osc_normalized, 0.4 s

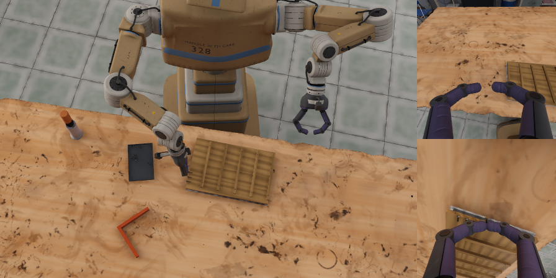R 487 -134 36, 10 20 -98, -99 -3 -10, 0, tips 0 -7 130, 0 6 131. L 458 298 232, 74 -6 -67, -9 -100 0, 17, tips 0 17 130, 0 -16 130. Base. Camera 1052 -116 1742, -37 4 -93, 5 100 2

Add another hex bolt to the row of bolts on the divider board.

[0.031, 0.126, -0.046, 0.084, 0.071, -0.360, 1.00, 0.000, 0.000, 0.000, 0.000, 0.000, 0.000, 0.000, 0.000, 0.000, 0.000, 0.000, 0.000, 0.74, 0.000, 0.000, 0.000, 0.000, 0.000, 0.000, 0.000, 0.000, 0.000]
